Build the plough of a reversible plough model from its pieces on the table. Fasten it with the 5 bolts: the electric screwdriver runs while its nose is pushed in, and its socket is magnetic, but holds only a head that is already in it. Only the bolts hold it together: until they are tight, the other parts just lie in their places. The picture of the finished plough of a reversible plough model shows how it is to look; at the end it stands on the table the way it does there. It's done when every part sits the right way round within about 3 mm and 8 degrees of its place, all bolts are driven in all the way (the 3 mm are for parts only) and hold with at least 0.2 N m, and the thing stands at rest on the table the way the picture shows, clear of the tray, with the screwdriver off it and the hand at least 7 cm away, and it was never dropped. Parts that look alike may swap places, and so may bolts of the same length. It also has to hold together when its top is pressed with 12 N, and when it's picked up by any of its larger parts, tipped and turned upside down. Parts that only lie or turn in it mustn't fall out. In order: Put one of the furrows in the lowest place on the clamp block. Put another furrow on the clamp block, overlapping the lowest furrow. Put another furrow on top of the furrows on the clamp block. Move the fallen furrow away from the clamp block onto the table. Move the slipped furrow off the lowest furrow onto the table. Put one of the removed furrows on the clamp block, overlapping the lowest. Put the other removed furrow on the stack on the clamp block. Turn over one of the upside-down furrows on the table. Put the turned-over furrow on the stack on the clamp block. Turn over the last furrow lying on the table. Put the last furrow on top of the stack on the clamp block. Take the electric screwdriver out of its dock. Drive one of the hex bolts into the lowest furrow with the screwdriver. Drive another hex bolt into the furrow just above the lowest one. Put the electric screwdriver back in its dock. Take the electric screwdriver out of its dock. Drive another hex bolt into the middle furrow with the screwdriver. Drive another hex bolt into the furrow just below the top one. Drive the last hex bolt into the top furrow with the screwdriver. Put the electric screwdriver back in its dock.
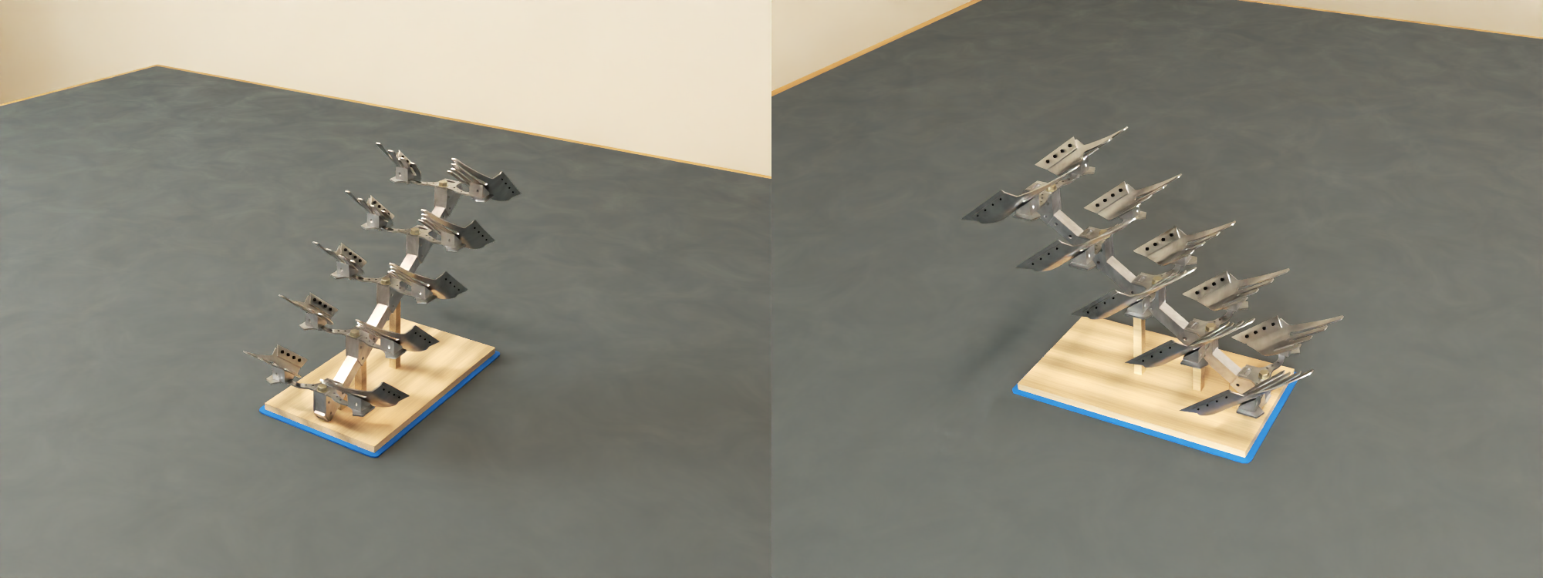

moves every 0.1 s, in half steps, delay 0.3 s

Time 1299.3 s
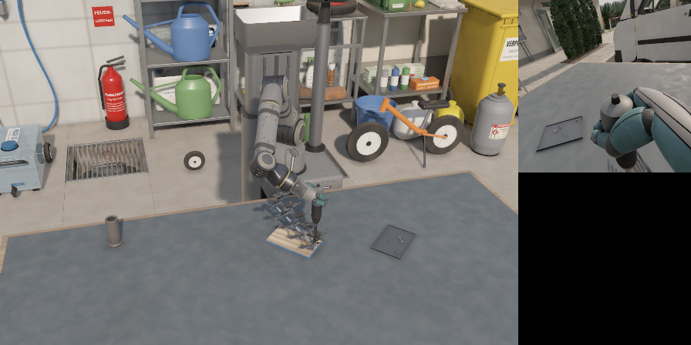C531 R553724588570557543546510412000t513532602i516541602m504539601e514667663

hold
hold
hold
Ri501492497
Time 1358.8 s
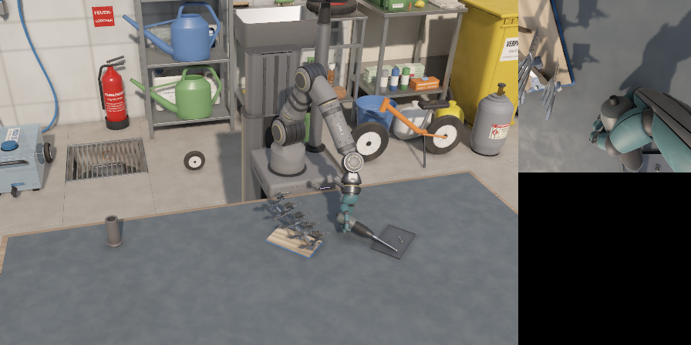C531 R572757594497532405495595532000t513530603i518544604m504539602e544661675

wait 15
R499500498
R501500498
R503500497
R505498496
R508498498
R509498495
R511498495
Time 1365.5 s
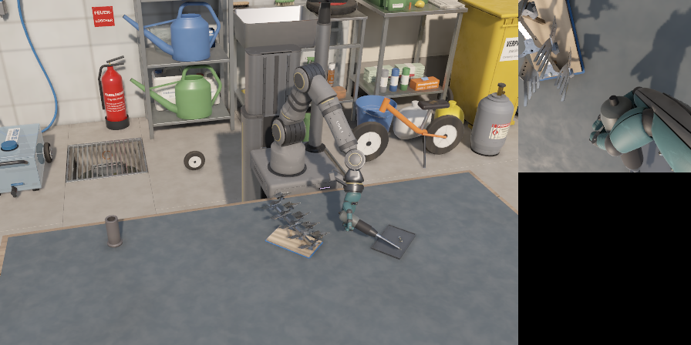C531 R573752589498531405495595531000t513530603i518544604m504539602e542661674

hold
hold
hold
hold
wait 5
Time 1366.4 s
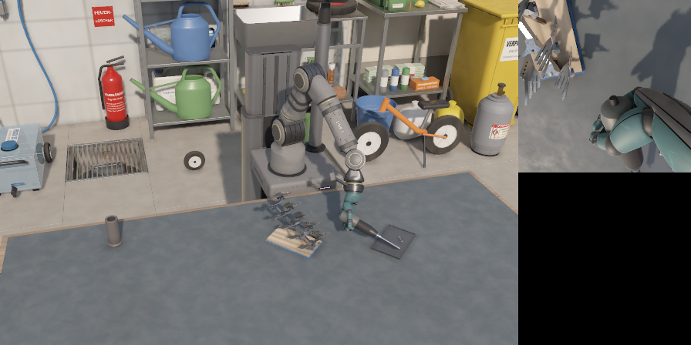C531 R573752589498531405495595531000t513530603i518544604m504539602e543661674

hold
hold
hold
hold
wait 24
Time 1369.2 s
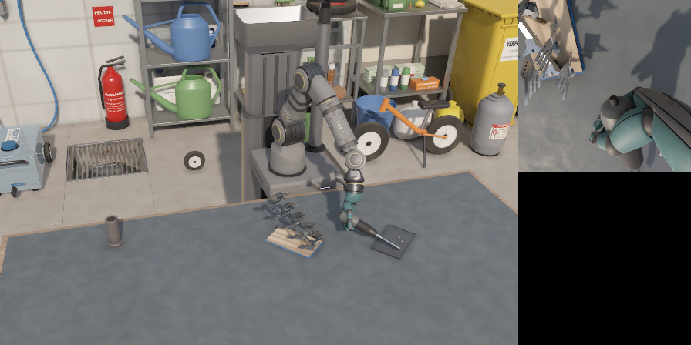C531 R573752589498531405495595531000t513530603i518544604m504539602e543661674

hold
hold
hold
hold
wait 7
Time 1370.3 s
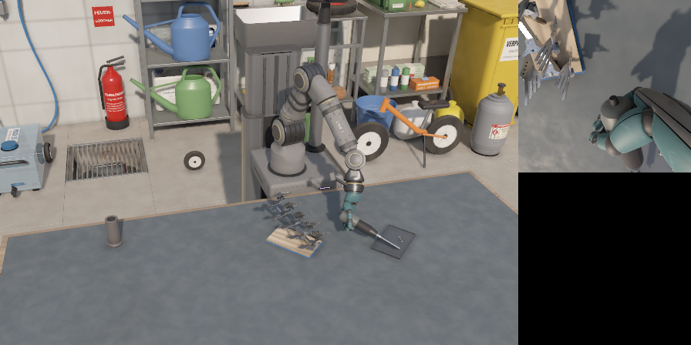C531 R573752589498531405495595531000t513530603i518544604m504539602e543661674

hold
hold
hold
hold
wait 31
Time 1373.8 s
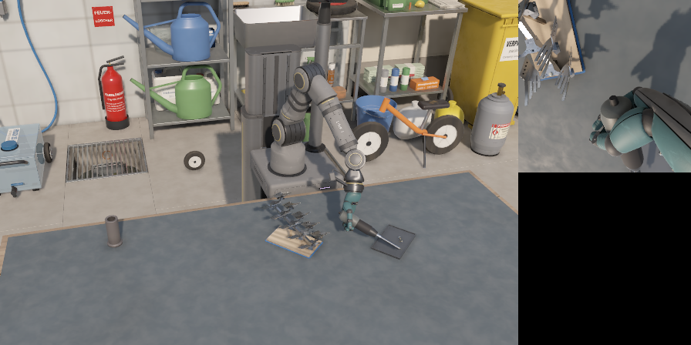C531 R573752589498531405495595531000t513530603i518544604m504539602e543661674

hold
hold
hold
hold
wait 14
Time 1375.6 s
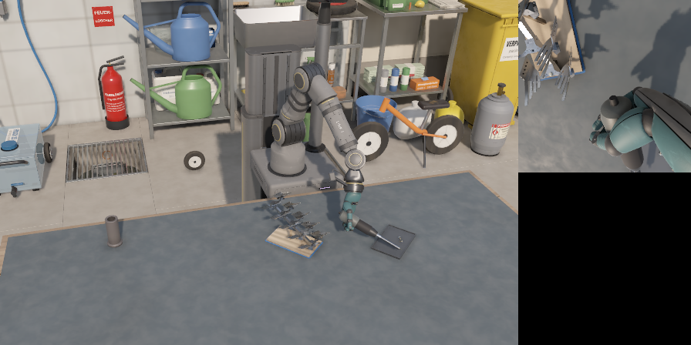C531 R573752589498531405495595531000t513530603i518544604m504539602e543661674

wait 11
Ri499494498
hold
hold
hold
hold
hold
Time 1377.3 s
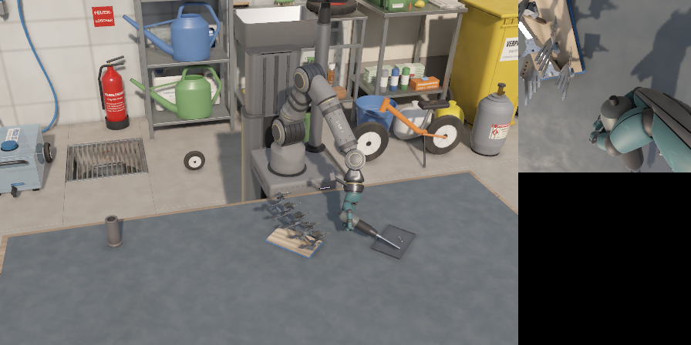C531 R573752589498531405495595531000t513530603i517544604m504539602e543661674

Rt501504499m499499500
R498492501i500495498m499500500
R498482501t501503499
R498464501
R500444500t501502500i500497499
R498428499501502498500
R495418497501506496500
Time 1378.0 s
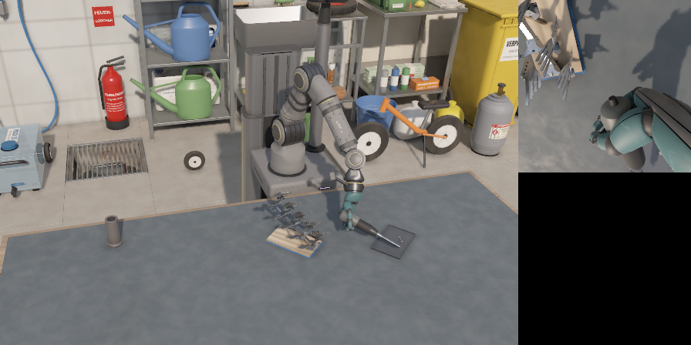C531 R573751589498531405495595531000t513530603i518543604m503540602e542661674

R489426497504512493500
R483440498506520490500
R475464499506530486500
R468484498507538481500
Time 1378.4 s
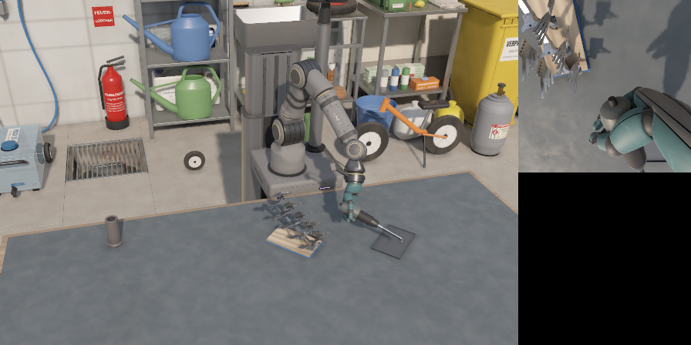C531 R573742589497531405496595532000t513529603i518544604m503540603e539659679

R463498496509542479500
R462504496510546476500
R464506498510546476500
R463504502510546476500
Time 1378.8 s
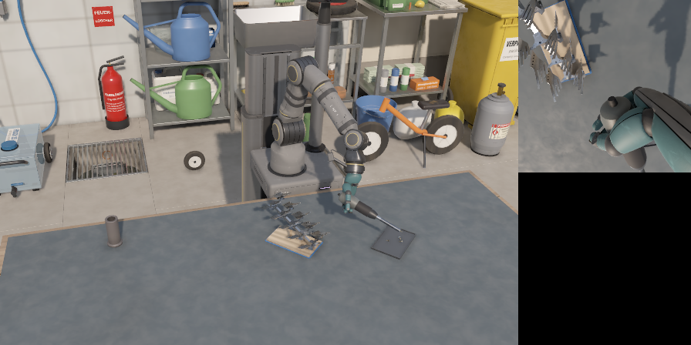C531 R569735589486535407506594534000t513529603i518544604m503540603e537658681

R466504503510546476500
R468500503510546476500
R470498504510546476500
R472494504513546478500
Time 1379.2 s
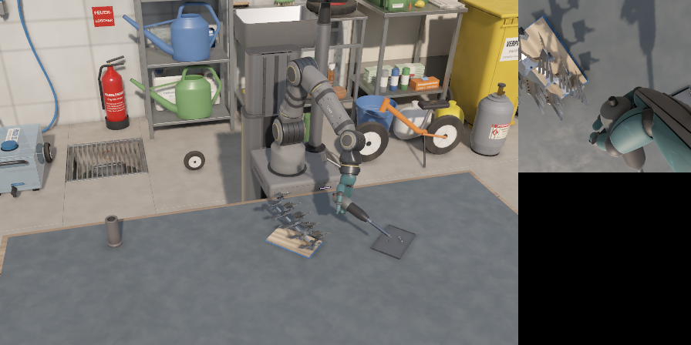C531 R562736589469542415526590535000t513529603i518544604m503540603e537658680

R474492505513544478500
R477490506510544476500
R479488508510544476500
R479486508510544476500
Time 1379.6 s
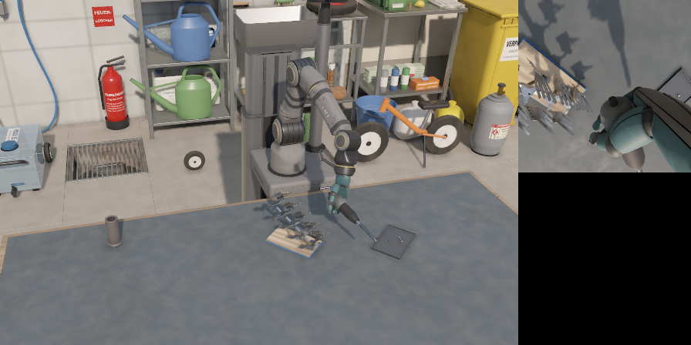C531 R557736590454551427545584530000t513529603i518544604m503540603e536659679

R481484507512544476500
R481482507512544476500t500503499i499497499
R483478507512546476500
R488476508512546476500
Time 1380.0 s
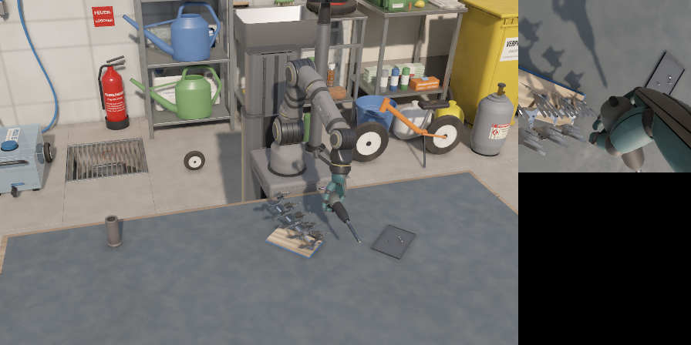C531 R553735592445561443562576522000t513529603i518544604m503540603e535659678

R490474507512546476500
R491472507512544476500
R491470505512544476500
R493468504512542476500
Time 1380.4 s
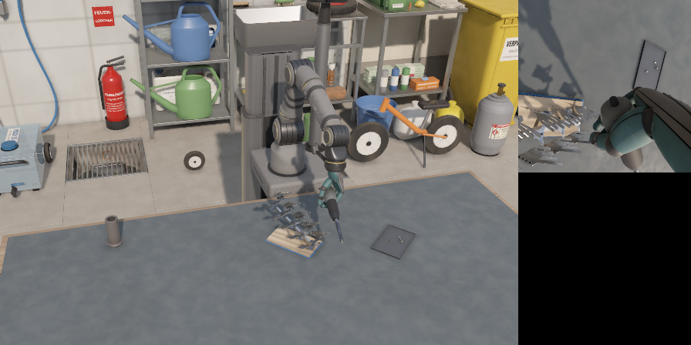C531 R550733594442572462575566510000t513529603i517544604m503540603e534659678

R495466504514542475500
R497464503514542475500
R497460503514542475500
R496458501514542475500
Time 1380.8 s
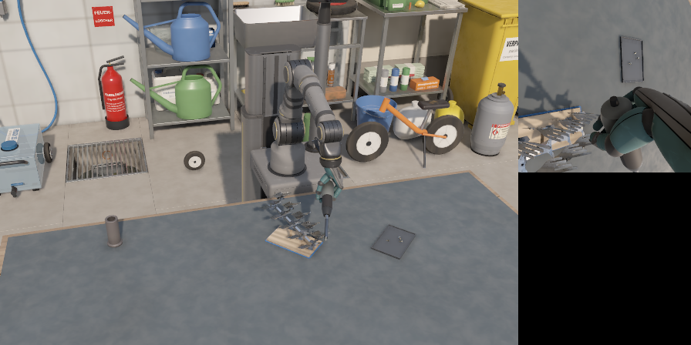C531 R549729595445581481583555495000t513529603i517544604m503540603e533659677

R498456501513542473500
R500456500515542473500
R500454500515542473500
R502452499515540473500t499502500
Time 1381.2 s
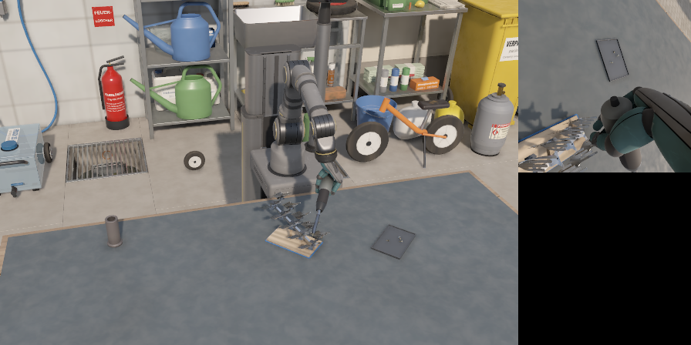C531 R549724597454589499587545479000t513529603i517544604m503540603e532659676

R501450498515540473500
R501450496515538473500
R501450496517538472500t500504499
R498448494517538470500
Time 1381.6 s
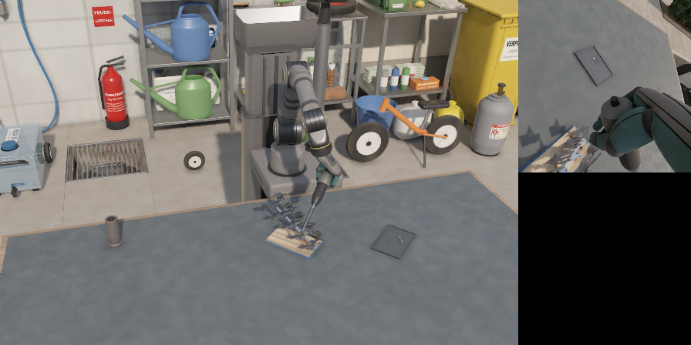C531 R550717598469594516586535462000t513529603i517544604m503540603e531660675

R498448494517538470500
R498448492517538470500
R497448490519536470500
R495448489518534468500
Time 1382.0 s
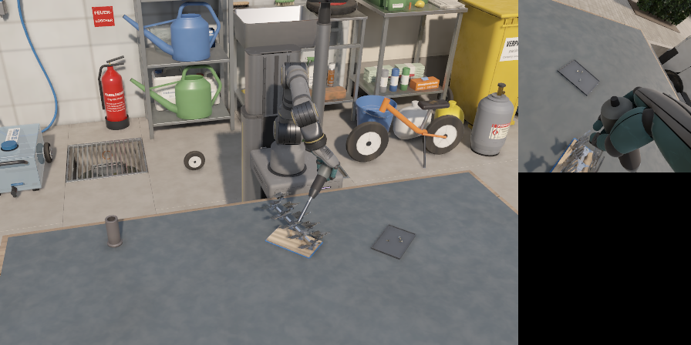C531 R551709598489595529581526447001t513529603i517544604m503540603e530660674

R493448490518534468500
R492450488518534468500
R492450488520532467500
R492452488519532466500
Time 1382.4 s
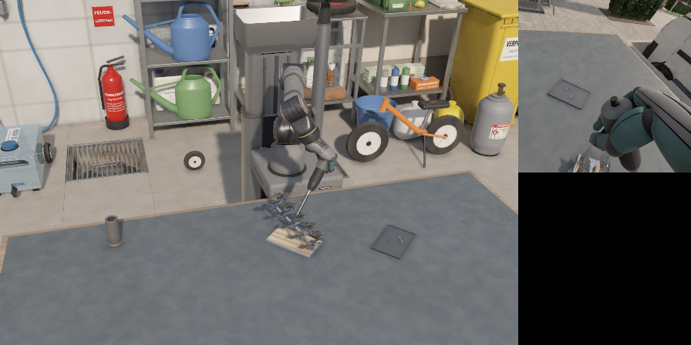C531 R552701597511592539572519434000t513529603i517544604m503540603e528661672

R489454489519530466500
R484456488519530464500
R480458489519528464500
R478460489519526464500
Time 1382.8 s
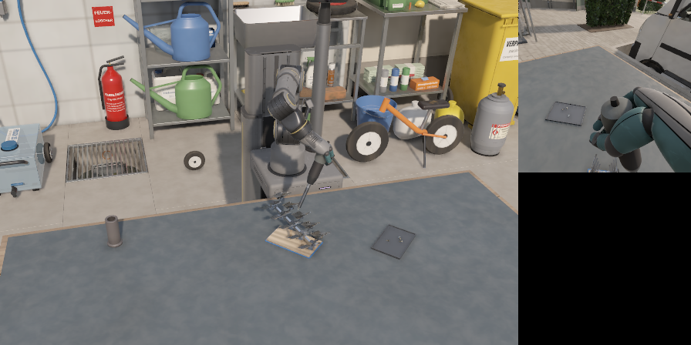C531 R552693595534583544562515423000t513529603i517544604m503540603e526661671

R475466492519524464500
R474474495517522464500
R476492496514518469500
R481512497511514474500
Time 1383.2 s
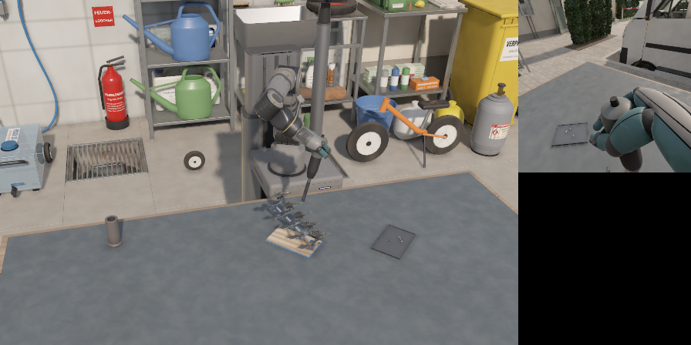C531 R550686593557569545552512416000t513529603i517544604m503540603e524662670

R487538497508510483500
R491558498
R496568499
R498570499
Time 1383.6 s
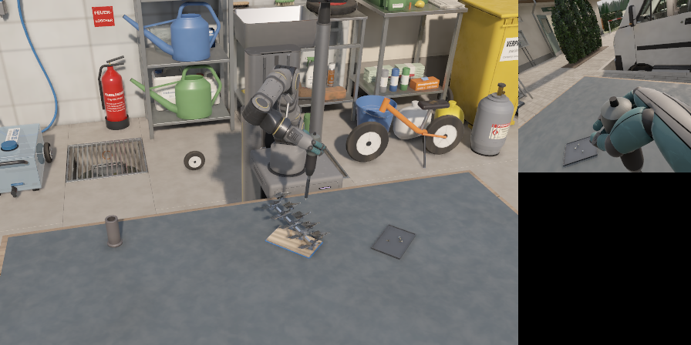C531 R547683593573554543545511411000t512529603i517544604m503540603e522662671

R500556500
R502540499
R502522499
hold
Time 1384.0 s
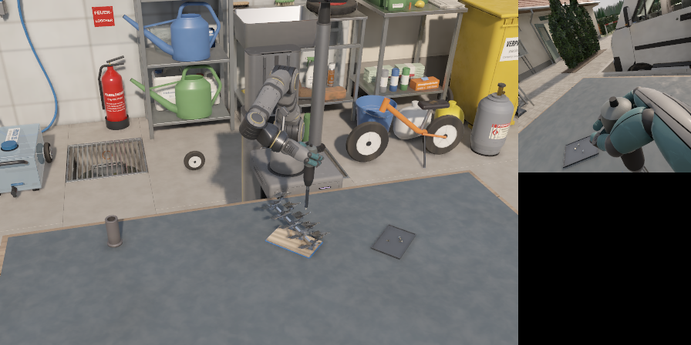C531 R546693592576549542543511410000t512529603i517544604m503540603e522662670

hold
hold
hold
hold
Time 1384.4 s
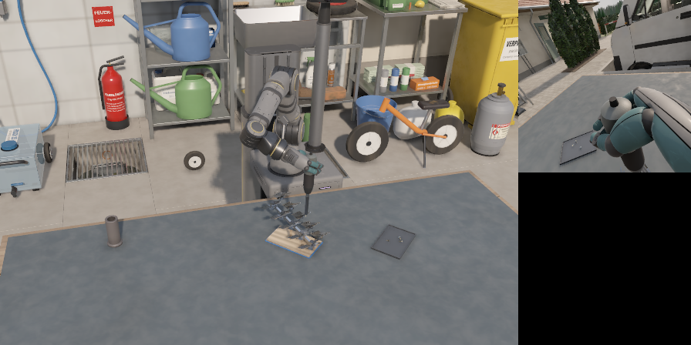C531 R547698592576549542543511410000t512529603i517544604m503540603e522662670

hold
hold
hold
hold
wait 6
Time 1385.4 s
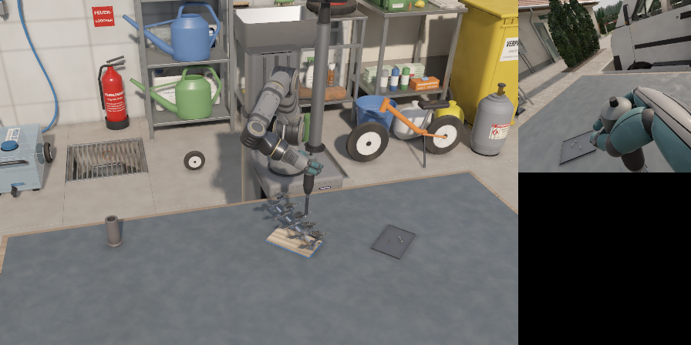C531 R547698592576550542543511410000t512529603i517544604m503540603e522662670

hold
hold
hold
hold
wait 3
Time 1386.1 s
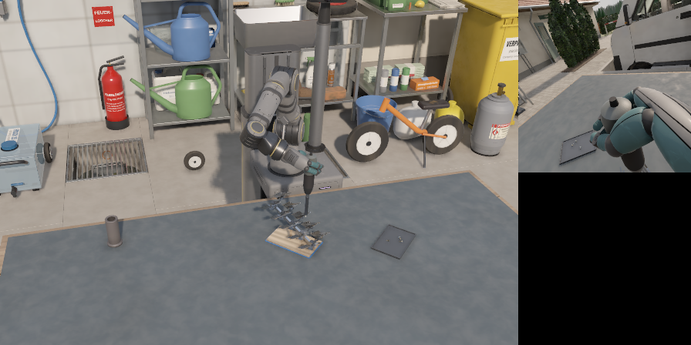C531 R547698592576550542543511410000t512529603i517544604m503540603e522662670

hold
hold
hold
hold
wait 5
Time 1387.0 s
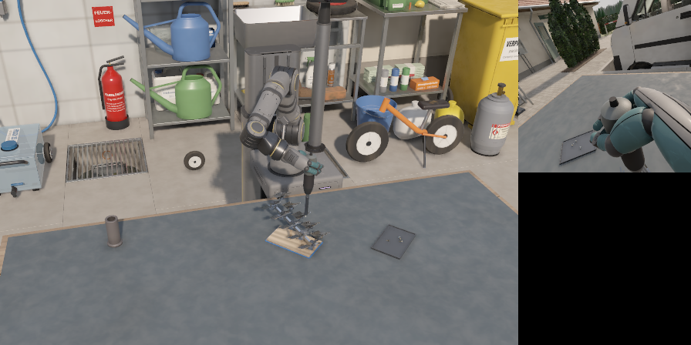C531 R547698592576550542543511410000t512529603i517544604m503540603e522662670

hold
hold
hold
hold
Rt501503499
hold
Ri500498500
Rt501503500
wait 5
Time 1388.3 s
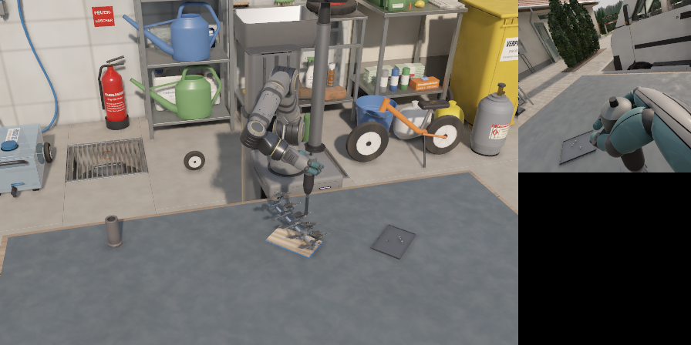C531 R547698592576550542543511410001t512529603i517545605m503540603e522662670

hold
hold
hold
hold
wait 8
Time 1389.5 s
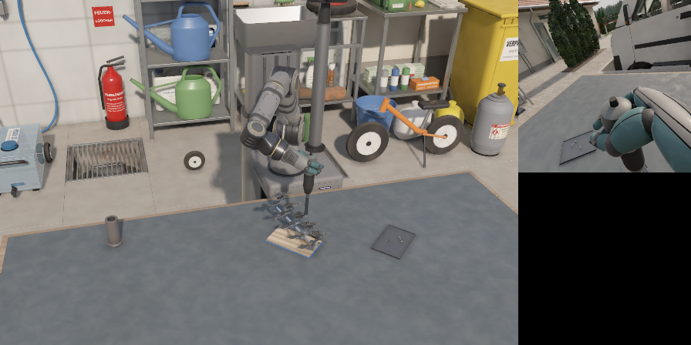C531 R547698592576550542543511410002t512528604i517545605m503540603e522662670

hold
hold
hold
hold
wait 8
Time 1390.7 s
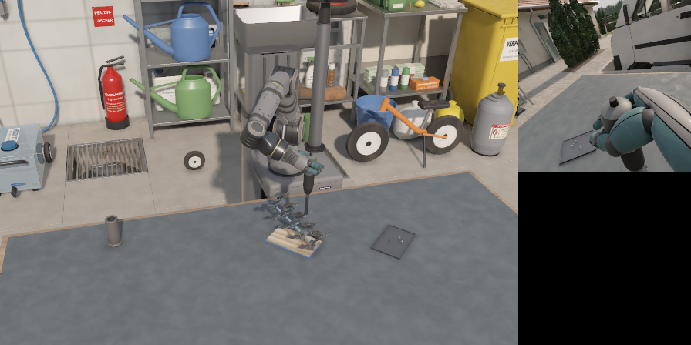C531 R547698592576550542543511410002t512528604i517545605m503540603e522662670

hold
hold
hold
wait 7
Rt502504499
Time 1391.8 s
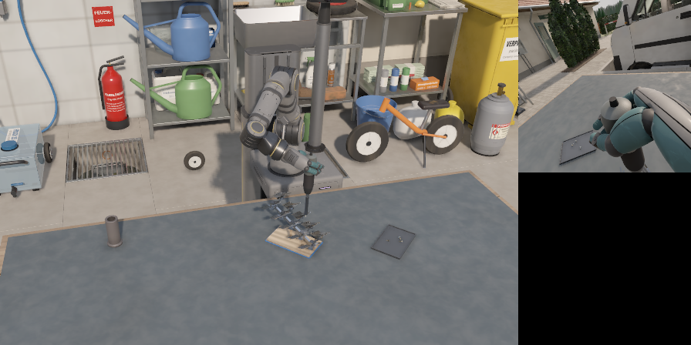C531 R547698592576550542543511410002t512528604i517545605m503540603e522662670

hold
hold
Rt500503499
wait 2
Ri500495498
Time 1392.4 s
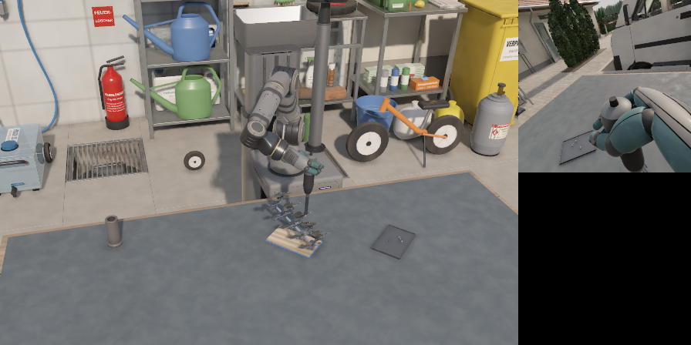C531 R547698592576550542543511410001t513529603i517545605m503540603e522662670

Rt501503500
hold
hold
Ri500498499
hold
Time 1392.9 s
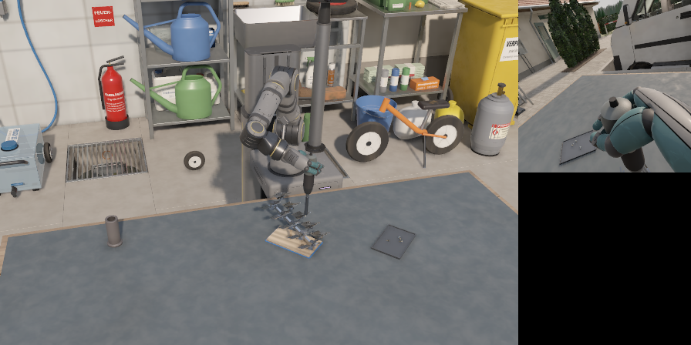C531 R547698592576550542543511410000t513529603i517544604m503540602e522662670

hold
Ri500497499
hold
hold
hold
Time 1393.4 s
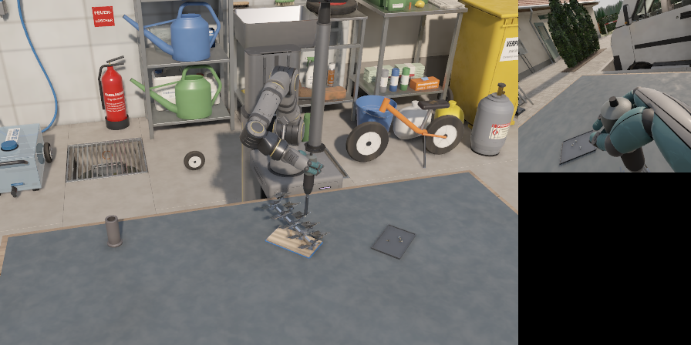C531 R547698592576550542543511410000t513529604i518544604m503540603e522662670

hold
hold
hold
hold
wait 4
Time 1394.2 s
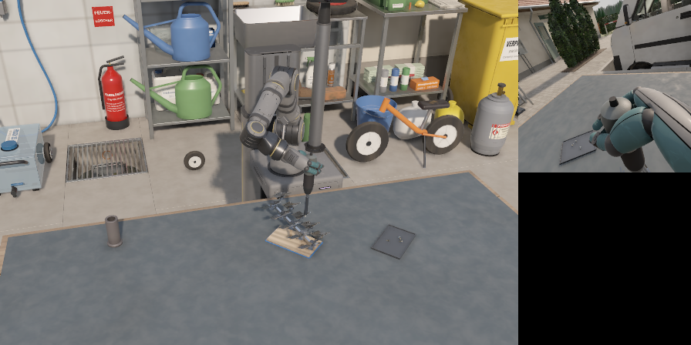C531 R547698592576550542543511410000t513529604i518543604m503540603e522662670

hold
hold
hold
hold
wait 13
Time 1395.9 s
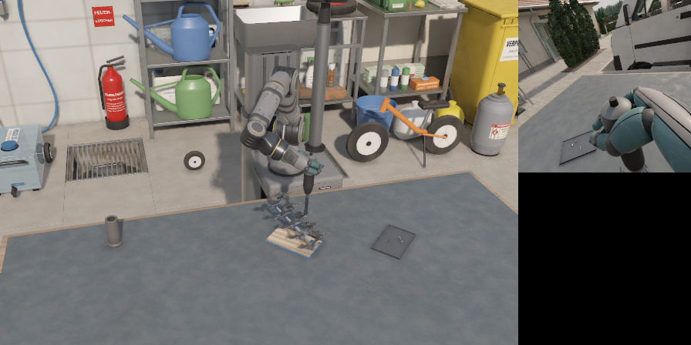C531 R547698592576550542543511410000t513529604i518543604m503540603e522662670

hold
hold
hold
hold
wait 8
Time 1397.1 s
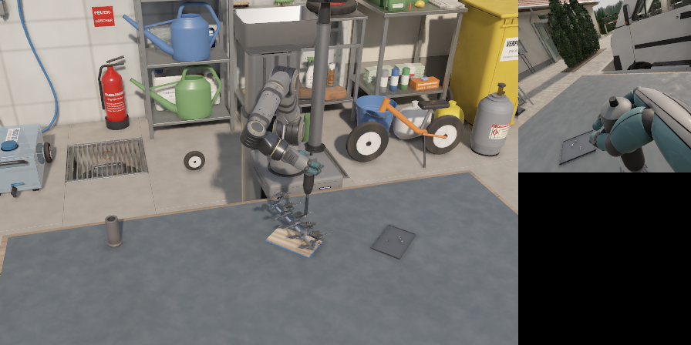C531 R547698592576550542543511410000t513529604i518543604m503540603e522662670

hold
hold
hold
hold
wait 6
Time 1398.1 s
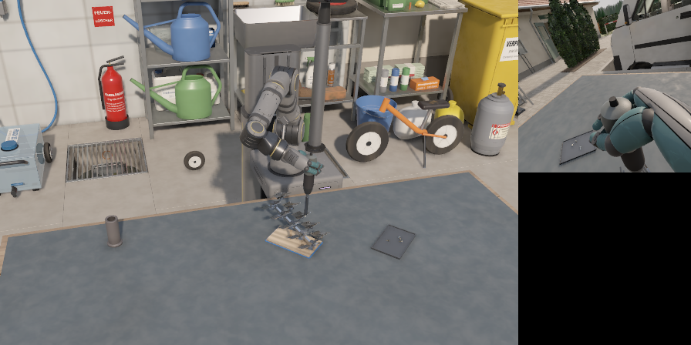C531 R547698592576550542543511410000t513529604i518543604m503540603e522662670

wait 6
R498500501
R498506501500500500500
R497516503499500498500t500504499
R497530503
R499542502499500498500
R501550502
R501552502t501503499
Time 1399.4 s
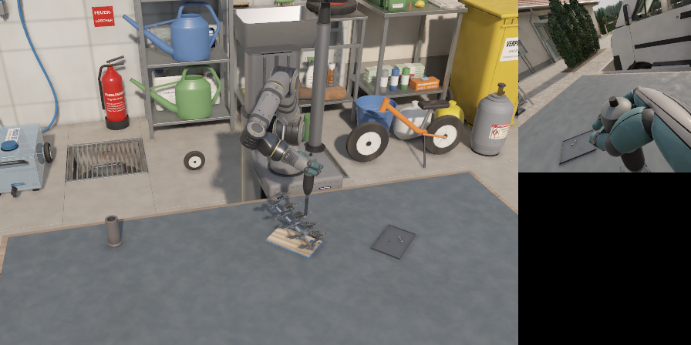C531 R547699593576549542543510410000t513529603i518543604m503540603e522662670

R500546500
R498536501
R498526501
R500518500
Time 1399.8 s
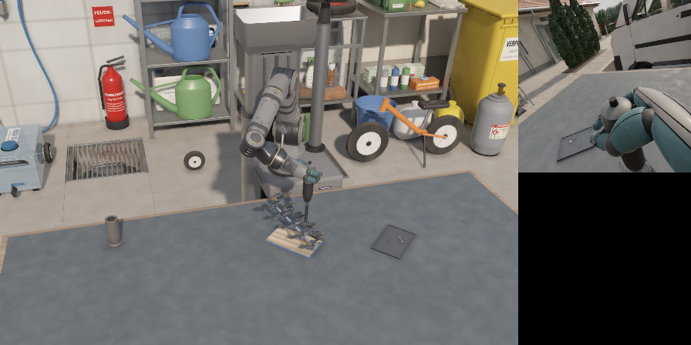C531 R547707593577548542543510410000t512529603i518543604m503540603e521663669

hold
hold
hold
hold
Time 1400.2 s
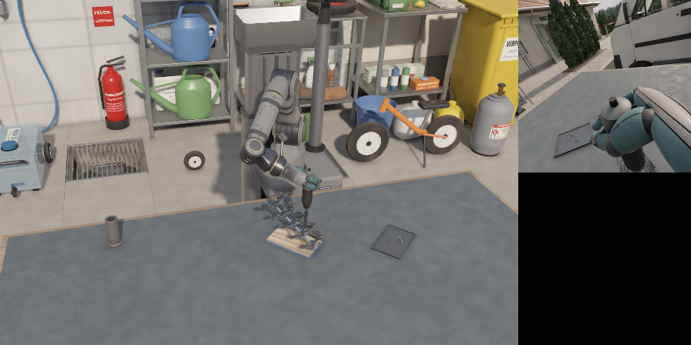C531 R547712593577548542543510410000t513530603i518543604m503540602e521664667

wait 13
Rt501503500
hold
hold
hold
hold
hold
hold
hold
hold
hold
hold
Rt502504499
hold
hold
Rt501503499
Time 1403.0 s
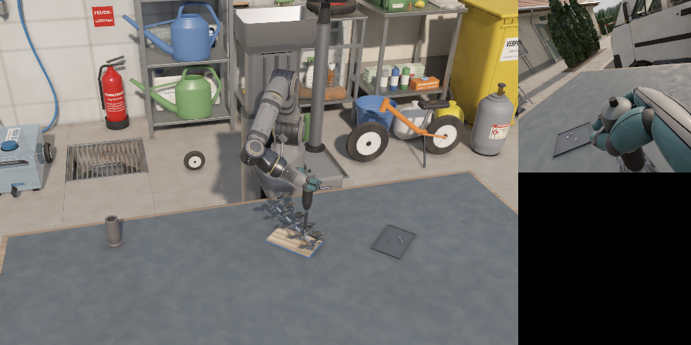C531 R547713593577548542543510410000t513529603i518543604m503540603e521664667

Rt500503499
hold
hold
hold
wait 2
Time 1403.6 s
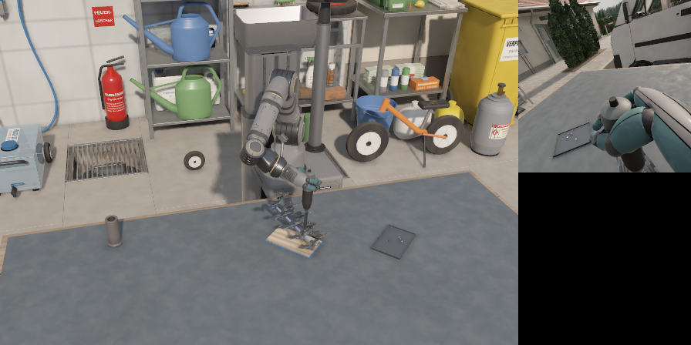C531 R547713593577548542543510410000t513530603i518543604m503540602e521664667

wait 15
R500500500
R500502500
hold
R500504500
hold
R500504500
R498504501
